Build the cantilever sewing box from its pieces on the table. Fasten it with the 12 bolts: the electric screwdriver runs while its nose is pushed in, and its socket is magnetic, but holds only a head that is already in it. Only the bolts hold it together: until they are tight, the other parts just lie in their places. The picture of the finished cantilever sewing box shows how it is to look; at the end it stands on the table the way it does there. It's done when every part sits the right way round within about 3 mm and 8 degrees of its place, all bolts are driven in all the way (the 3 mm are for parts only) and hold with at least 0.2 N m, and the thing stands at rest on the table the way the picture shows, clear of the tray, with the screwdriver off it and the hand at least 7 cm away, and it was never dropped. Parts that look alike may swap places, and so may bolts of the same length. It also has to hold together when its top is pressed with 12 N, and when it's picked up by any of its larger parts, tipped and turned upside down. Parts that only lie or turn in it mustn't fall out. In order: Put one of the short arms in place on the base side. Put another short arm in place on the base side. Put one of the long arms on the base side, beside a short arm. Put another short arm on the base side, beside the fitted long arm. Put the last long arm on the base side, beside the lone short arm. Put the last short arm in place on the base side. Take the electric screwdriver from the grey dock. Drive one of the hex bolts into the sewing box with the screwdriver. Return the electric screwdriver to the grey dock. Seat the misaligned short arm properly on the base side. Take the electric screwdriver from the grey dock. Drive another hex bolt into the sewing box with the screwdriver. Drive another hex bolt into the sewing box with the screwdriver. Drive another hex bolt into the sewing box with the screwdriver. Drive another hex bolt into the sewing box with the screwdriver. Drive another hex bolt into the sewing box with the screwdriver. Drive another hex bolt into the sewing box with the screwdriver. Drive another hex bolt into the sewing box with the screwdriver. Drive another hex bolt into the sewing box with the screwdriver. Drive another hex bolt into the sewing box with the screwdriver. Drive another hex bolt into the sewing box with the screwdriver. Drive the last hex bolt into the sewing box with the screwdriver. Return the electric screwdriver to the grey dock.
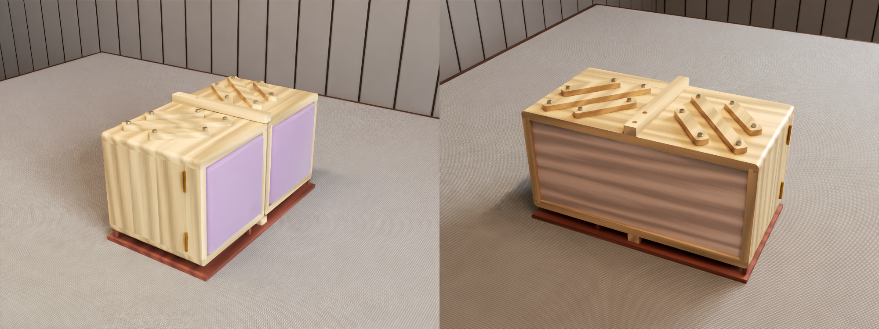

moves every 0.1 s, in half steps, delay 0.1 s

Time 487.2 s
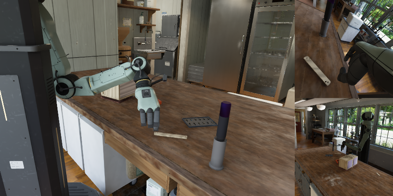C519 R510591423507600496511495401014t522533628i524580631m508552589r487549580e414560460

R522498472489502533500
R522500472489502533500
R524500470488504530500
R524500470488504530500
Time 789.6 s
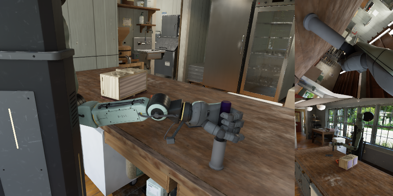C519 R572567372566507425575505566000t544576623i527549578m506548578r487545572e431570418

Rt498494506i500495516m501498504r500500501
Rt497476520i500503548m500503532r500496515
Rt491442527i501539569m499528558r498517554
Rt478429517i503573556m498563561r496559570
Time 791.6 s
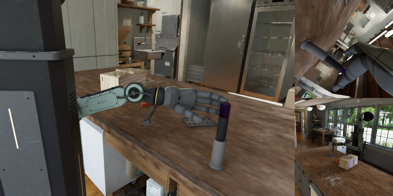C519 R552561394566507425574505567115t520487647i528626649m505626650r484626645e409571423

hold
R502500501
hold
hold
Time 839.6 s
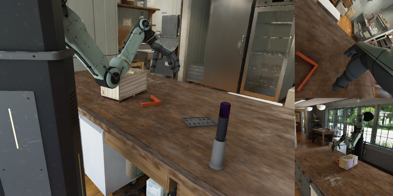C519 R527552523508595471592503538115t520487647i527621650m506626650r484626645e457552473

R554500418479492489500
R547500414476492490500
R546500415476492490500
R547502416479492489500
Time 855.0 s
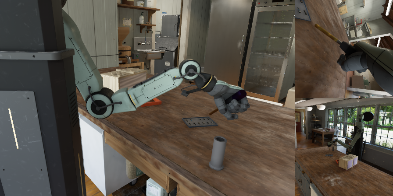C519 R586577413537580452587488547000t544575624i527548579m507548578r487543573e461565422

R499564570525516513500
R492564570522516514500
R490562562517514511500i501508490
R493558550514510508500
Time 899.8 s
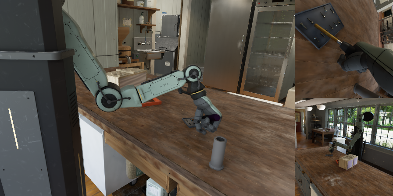C519 R561603431478588458594530514000t544575624i527548579m507548579r487543572e466562431

R499504502
hold
R500502500501500498500t499503498
Rt499504498i500508491
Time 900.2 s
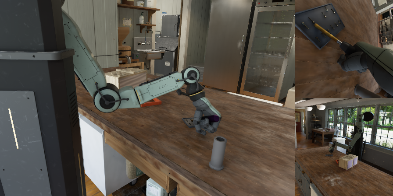C519 R561604431480588458595529515000t544575623i527548579m507548578r487543572e464563431

hold
Rt499505497r500509494
hold
Rt499505497
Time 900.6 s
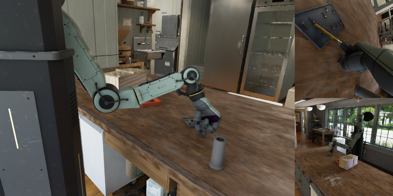C519 R561604431480589458595528515000t544576623i526549579m507548579r487543573e464563431

Rt499506497i501507490
hold
Ri502507490
hold
Rt499506496
Rr499508493
Rt499507496
hold
Rt498507496
hold
Rt498507495
hold
Rt498508495
hold
Ri501507490
hold
hold
Rr499509494
Rt497508494
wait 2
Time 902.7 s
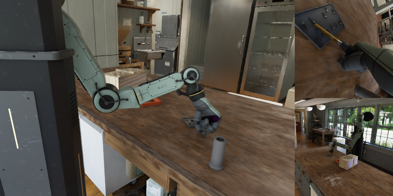C519 R561604431480589458595528515000t544577622i527549579m507548579r487543573e463563431

hold
hold
Rt497509494i501507489
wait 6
Rr498508493
R499494502
R499490502
R500490504498500499500t499504497
R500494507t499502499
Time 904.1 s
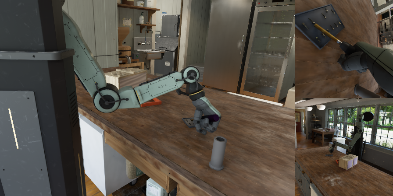C519 R561603431480588458595528515000t544577623i527549579m507548578r486543572e464563431

R499496509t500501499r500509493
R500496507
R497496508
R496498510
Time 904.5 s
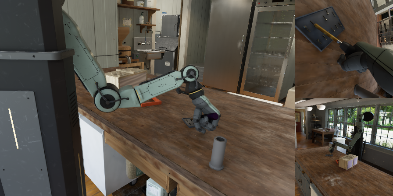C519 R561602433480588457595528515000t544575624i527548579m507548578r487543572e464563432

R496500510
R498500511
R497498508r499509494
R499498506
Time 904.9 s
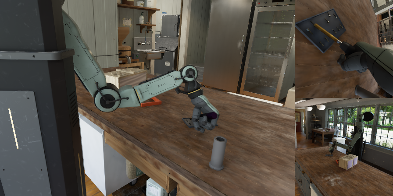C519 R561603435480588457595528515000t544575624i527548579m507548578r487543572e464563432

R500500500
R501500494
R501498491
R501498494
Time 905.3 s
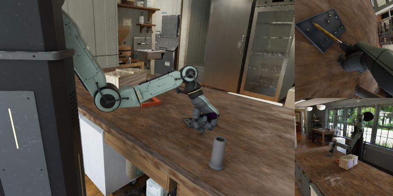C519 R561603435480588457595528515000t544575624i527548579m507548578r487543573e464563432

R499502497
R498504499
R500502500500500500500i501507490
hold
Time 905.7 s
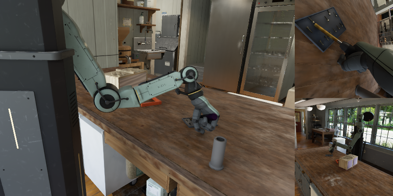C519 R561604434480588457595528515000t544575623i527548579m507548578r487543573e463563432

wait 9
Rm501507492
hold
hold
Ri501508490
hold
hold
hold
Rm500507491
hold
Ri501508491
hold
hold
Rm500507491
hold
Rr499508493
hold
hold
hold
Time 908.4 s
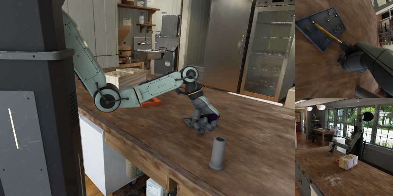C519 R561603434480588457595528515000t544576623i527548579m507548579r487543572e464563432

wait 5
Rm499507491
hold
hold
Rm500507491
hold
hold
R506496501498496499500
R510494504498494499500
R507496504500496500500
R502496504
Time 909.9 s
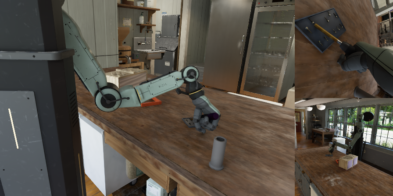C519 R562603434481588456594529517000t544576623i527548579m507548579r487543572e464563432

R498496503m501507491
R498498503
R498498503r500509494
R500498504
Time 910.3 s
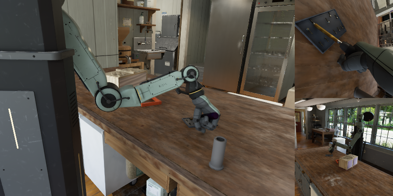C519 R562603435481588456594529517000t544576623i527548579m507548579r487543572e464563433

R500500504
R499502502i501507490m500507491
R499502502
R500502500
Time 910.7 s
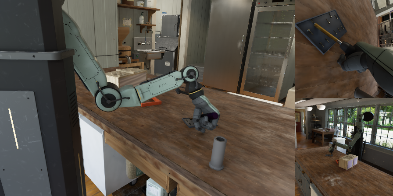C519 R562603436481588456594529517000t544576623i527548579m507548579r487543573e464563433

R500498496
R500494493499500502500r499508493
R495494492497504508500
R492492497496508514500
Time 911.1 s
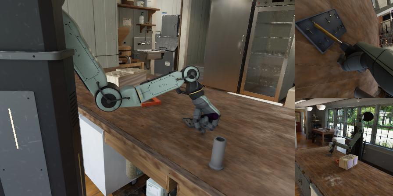C519 R562603435480588456594530517000t544576623i527548579m507548579r487543572e465562432

R491494504498508515500
R491496506499506513500
R497498505500504507500
R500498504r499509494
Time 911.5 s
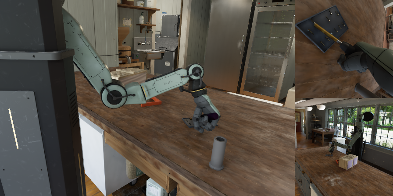C519 R560602435469584455591539511000t544576623i527548579m507548578r487543572e470560434

R498500503
R499502502
R499504502
R500502500m499507491
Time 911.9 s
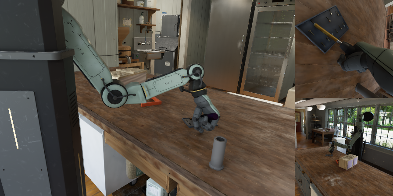C519 R559603436468584456591540511000t544576623i527548579m507548579r487543573e470559434

R500498496
R500496493498502503500t499503498
R496494495499506509500m500507491
R494494499499508513500
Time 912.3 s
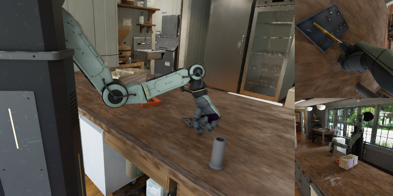C519 R559603435466583456590542510000t544576623i527548579m506548579r487543573e471559434

R493496503499506516500t499502499
R494496506499506513500
hold
R498498503
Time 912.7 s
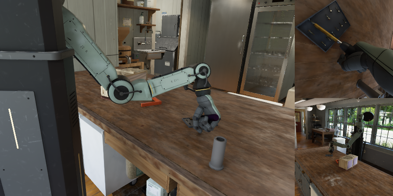C519 R557602435455578457586551504000t544576623i527548579m507548579r487543573e476555435

R498502503503500499500
hold
R499504502
Rt499503498m501507491
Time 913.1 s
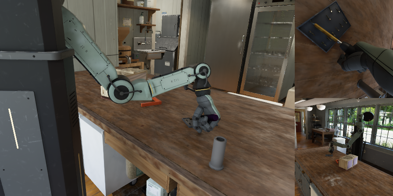C519 R557602436455579458586551505000t544575623i527548579m507548579r487543573e476555435

R499500497t499504498
R501498494500502504500
R499496494499504509500t499505498r498508493
R497494498499506513500
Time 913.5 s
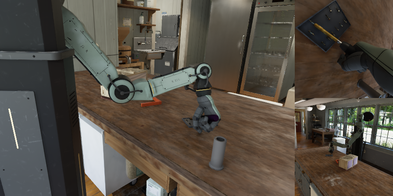C519 R557602435453578458585553504000t544576623i527548579m507548579r487543573e477555435

R493494500498508515500t498505497
R493496503499506513500m500507491
R495498504t499503498r499509494
R497498505
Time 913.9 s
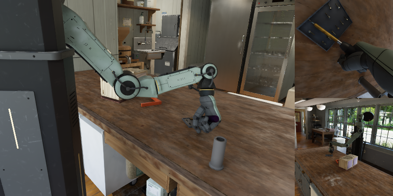C519 R555601435443572460579562500000t544576623i527548579m507548578r486543572e482551436

R497500505t499502499
R498502503
R498504503t499502498r500509493
Rt499503498
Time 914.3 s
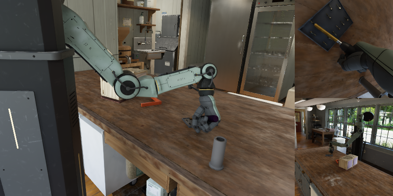C519 R555601436443572460579562500000t544576624i527548579m507548578r486543572e482551436

R498502503500500500500
R499498502t499504498
R500496500
R501492498t499505497i502507490r499509494
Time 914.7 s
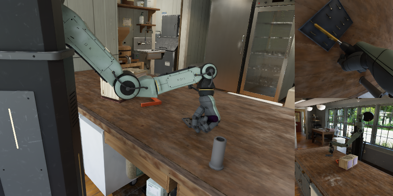C519 R555602436443572460579562499000t544576623i527548579m507548578r487543572e482551436

R503492495t499504497
R503492492t499502498
R503490492t499502499
R503490492
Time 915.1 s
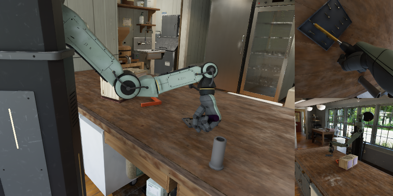C519 R555600435443572460579562499000t544576623i527548579m507548578r487543573e482550436

R503490492
R503492492
Ri501508491m499507491
hold
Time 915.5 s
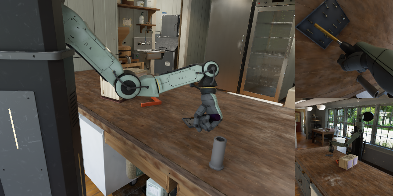C519 R556599433443572460579562499000t545575624i527548579m507548578r487543573e483550435

hold
hold
hold
Ri501508490
hold
Rm500507492
hold
hold
hold
Rm501507491
hold
hold
hold
Rm500507491
hold
hold
hold
Rr499508493
hold
hold
hold
Ri500508490
hold
hold
hold
Ri501507490m500507491
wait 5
Ri502507490
hold
hold
Rr499509494
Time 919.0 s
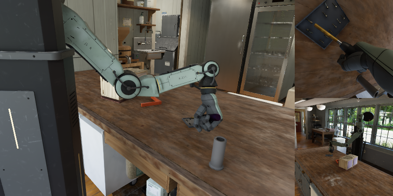C519 R556599433443572460579562499000t544576624i527548579m507548578r487543572e483550435

R500498500500498496500
R503500499502496489500
R508502503502492482500
R512502503503488476500
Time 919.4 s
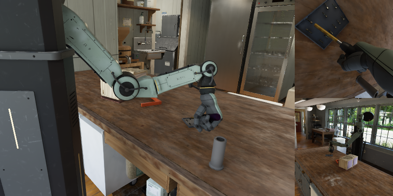C519 R557599433448575459582558501000t544575624i527548579m507548579r487543573e481551435

R515502502504486472500
R515502502503484469500i501508491
R513502501506484468500
R513504501506484468500
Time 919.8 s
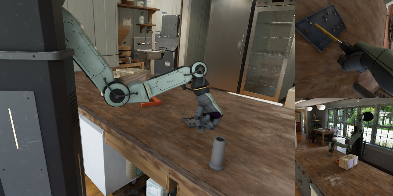C519 R561600434470584456591539512000t544576624i527548579m507548579r487543573e472558434

R514504500507484469500
R513504501509486470500
R510508504507490478500m499507491
R504514505504494486500
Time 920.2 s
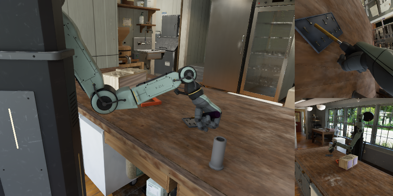C519 R565602434494591458595518524000t544576624i527548579m507548579r487543573e461564431

R500512504
R499510502i501508490m500507491
hold
hold
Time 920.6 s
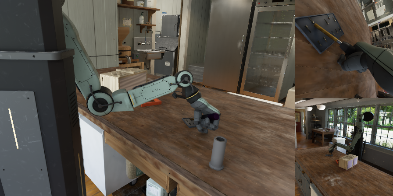C519 R566604435498591459596514526000t544576624i527548579m507548579r487544573e457566430

hold
hold
hold
hold
hold
hold
Rm501507491
hold
hold
hold
hold
Rm500507491
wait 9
Rr500508493
hold
hold
hold
hold
hold
Rm499507491r499508493
hold
hold
Rm500507491
Rr499509494
hold
hold
hold
R497498501
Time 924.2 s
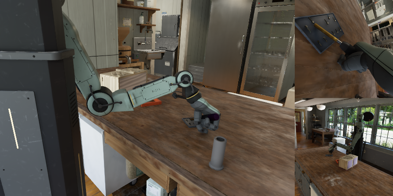C519 R566604435498591459596513526000t544576624i527548579m507548579r487543572e457566430

R488498500500508500500
R478496501500514500500
R483494501500512500500
R493494503
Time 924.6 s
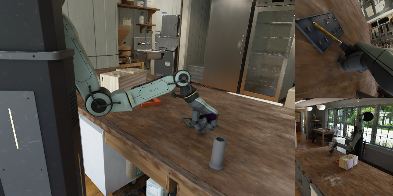C519 R563604435496591459597513520000t544576624i527548579m507548579r487543572e456567430

R500498504
R500500504m501507491
hold
R498498503
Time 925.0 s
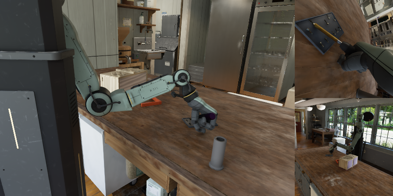C519 R562604435495591459597514519000t544576624i527548579m507548579r487543572e456567431

R498500503
R499502502m500507491
R499504502i500507490
R498504503
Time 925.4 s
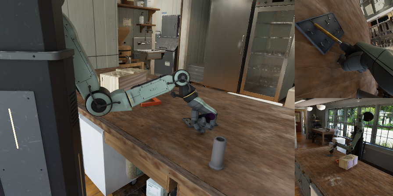C519 R562604436495591459597513518000t544576624i527548579m507548579r487543572e456567431

R500500500
R500496496499498497500t499503498
R506496494500494493500
R509496496503492488500
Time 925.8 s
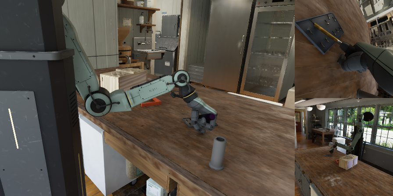C519 R562604435497592460597512520000t544576624i526548579m507548579r487543572e455567430

R507498500504492486500t499502498i501507490
R505498503504494486500
R504500505502496489500
R501500506
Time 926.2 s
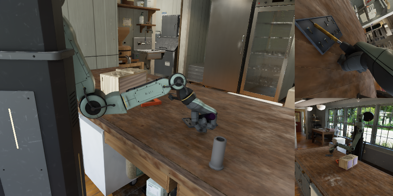C519 R565604436508592462597502525000t544576623i527548579m507548578r487543572e451569429

R500502504
R498504503
R498504503
Ri502508490
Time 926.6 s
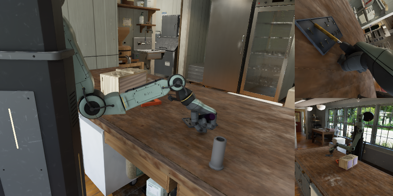C519 R565605436509592462597501525000t544576623i527548579m507548578r487543572e450569429

R501500498m500507491
R501496494499498497500
R503494495503496492500
R506496499503494488500
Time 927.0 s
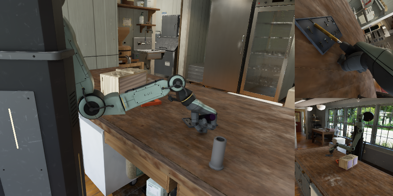C519 R565605436511592463597499526000t544576623i527548579m507548578r487543572e450569429

R508498503502492485500i501508491
R508498505504492486500
R504498505504496490500
R501500503
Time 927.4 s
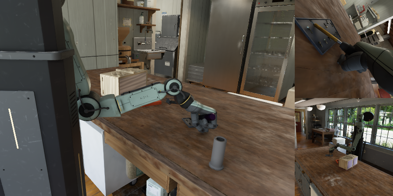C519 R567605436521592466594490531000t544576623i527548579m507548578r487543572e446570427

R501500503
R499502502
R498502503
R498502503
